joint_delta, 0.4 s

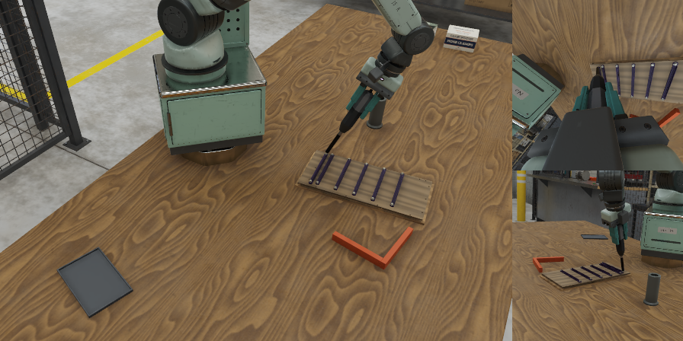R joints -44 50 34 101 -27 63 -50, 157 349 165, -14 -37 -92, 60 71 -38, 30. Camera 1068 -147 809, -74 19 -65, 24 97 1

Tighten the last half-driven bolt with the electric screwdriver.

R568409515630485381493470
